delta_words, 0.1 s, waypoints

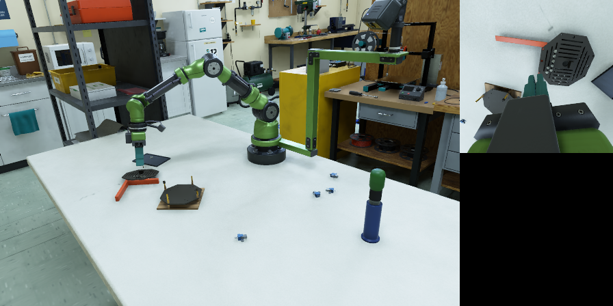R -376 495 1153, -7 99 -15, -30 12 95, 5. Camera 590, -2 38 92, 100 6 0

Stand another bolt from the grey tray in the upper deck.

R left 30 down 22 away 24 tipnear 2 cw 16 tipright 1 close 1
